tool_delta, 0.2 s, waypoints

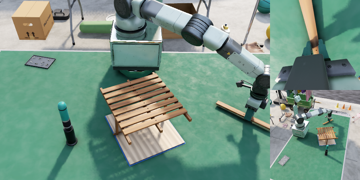R 515 879 774, 0 100 -2, -62 -2 -78, 23. Camera 910, 0 68 73, 100 0 0

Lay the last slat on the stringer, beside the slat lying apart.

R498511466490503501477
